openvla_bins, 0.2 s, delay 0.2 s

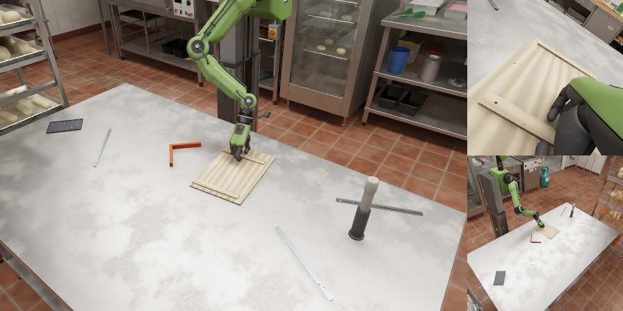R 39 9 1409, 8 82 57, -48 53 -70, 18, tips 16 23 107, 17 70 108, 7 44 74, -10 40 66. Base. Camera 845, 0 -81 -59

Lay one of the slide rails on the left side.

127 118 121 124 128 128 49 128 128 128 128 128 128 128 128 128 128 128 128 128 128 128
